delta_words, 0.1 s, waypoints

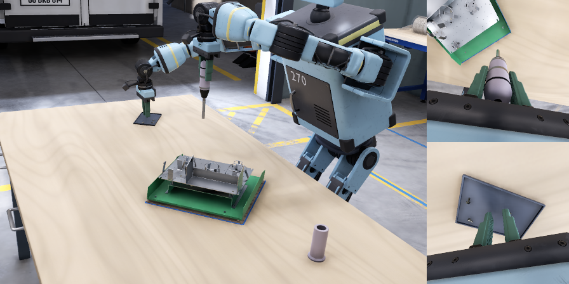R -255 756 2075, 6 100 3, -46 0 89, 18. L -1 439 1612, 2 100 1, -46 0 89, 36. Base. Camera 1546, 2 39 92, 100 -6 0

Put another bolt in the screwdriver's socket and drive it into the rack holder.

R left 2 near 9 ccw 11 L up 1 tipaway 0 close 36 B500500500
